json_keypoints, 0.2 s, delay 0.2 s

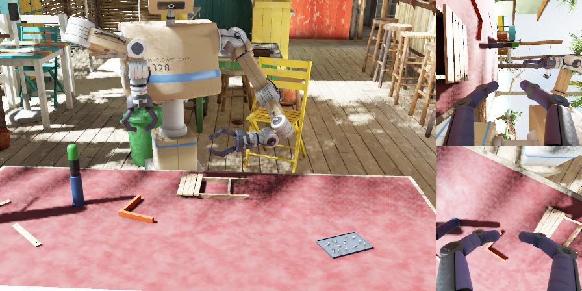R 348 -188 222, 0 -1 -100, 0 100 -1, 27, tips 0 -22 130, 0 22 130. L 377 83 153, 0 -100 0, 0 0 100, 35, tips 0 26 146, 0 -26 147. Base. Camera 2009 -383 828, -89 27 -37, 28 96 0
{"right": {"points": [348.0, -187.4, 342.0, 348.4, -212.1, 222.2, 348.6, -164.7, 221.8], "thumb": [0.0, -22.2, 129.9], "index": [0.0, 21.8, 130.4]}, "left": {"points": [376.8, 202.8, 153.6, 377.1, 82.7, 181.2, 377.0, 82.8, 125.8], "thumb": [0.0, 26.4, 146.2], "index": [0.0, -25.6, 146.7]}, "base": [0.0, 0.0, 0.000]}

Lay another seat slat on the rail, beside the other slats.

{"right": {"points": [347.4, -187.9, 342.1, 347.9, -212.4, 222.3, 348.1, -165.3, 221.9], "thumb": [0.0, -21.8, 129.4], "index": [0.0, 21.9, 130.3]}, "left": {"points": [376.4, 202.2, 154.0, 376.7, 82.2, 181.7, 376.6, 82.2, 126.0], "thumb": [0.0, 26.4, 146.4], "index": [0.0, -25.9, 146.8]}, "base": [-34.5, -106.5, 0.248]}
